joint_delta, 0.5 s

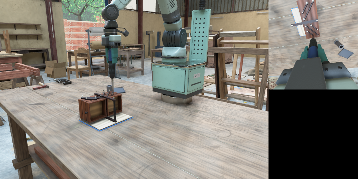R joints -10 24 -26 113 14 46 -26, 418 -113 277, 0 0 -100, 2 -100 0, 31. Camera 1030 668 389, -68 -69 -26, -71 70 -1

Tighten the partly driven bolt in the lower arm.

R498497499501499502504469
